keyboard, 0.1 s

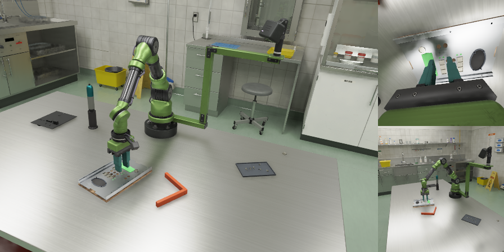R -216 657 939, 0 100 1, -56 1 -83, 30. Camera 703, 3 44 90, 100 -7 0

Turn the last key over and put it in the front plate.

> d1 r5
